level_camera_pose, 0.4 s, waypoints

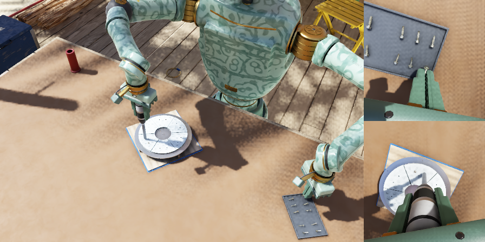R -138 801 745, 0 100 -1, -87 1 50, 33. L 415 947 520, -1 100 1, -19 -1 98, 2. Base. Camera 976, 0 75 66, 100 0 0
R465700436500600499413501550033 L604737380499600501481499598002 B500500500

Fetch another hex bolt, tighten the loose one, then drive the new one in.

R465702436500600500413501550023 L595731386482598509493489599003 B500501500
